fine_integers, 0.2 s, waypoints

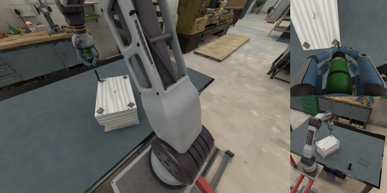R 902 20 297, 1 0 -100, 49 87 1, 4, tips 18 -10 145, 18 10 145, -18 12 145, -18 -11 145. Base. Camera 292 138 570, 53 -45 -72, -65 -76 0
90163,2011,29650,7964,30331,76,422,1838,-997,14495,1842,1026,14481,-1842,1182,14504,-1842,-1140,14470,0,0,0

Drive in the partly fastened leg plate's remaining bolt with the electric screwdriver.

89935,2204,30550,7962,30329,54,0,1546,1506,12989,2442,-2570,11987,-1342,-2619,11803,-1342,2661,11768,5,-17,1
